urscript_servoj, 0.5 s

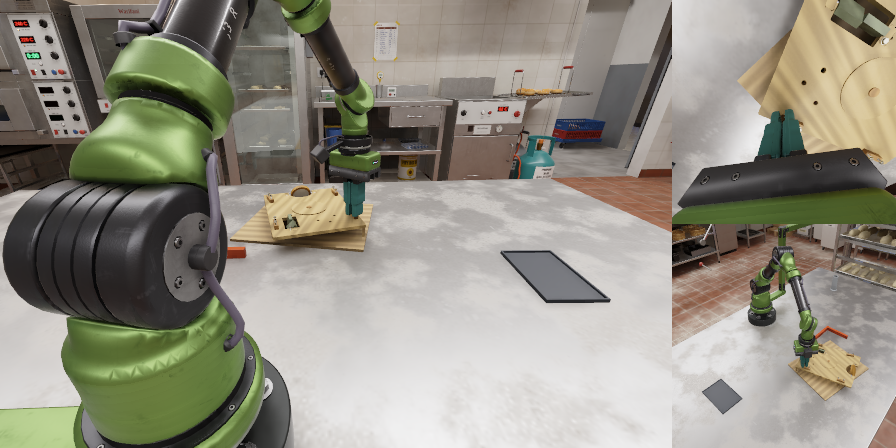R joints 13 38 -12 90 -8 62 -5, 441 -178 59, 0 -1 -100, 64 77 -1, 6. Camera -174 -122 314, 90 -2 -43, -3 -100 -1
servoj([0.2288, 0.6706, -0.2139, 1.5649, -0.1311, 1.0765, -0.0869])
rq_move(238)

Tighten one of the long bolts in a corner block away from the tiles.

servoj([0.0990, 0.7065, -0.3952, 1.5497, 0.0132, 1.1144, 0.5644])
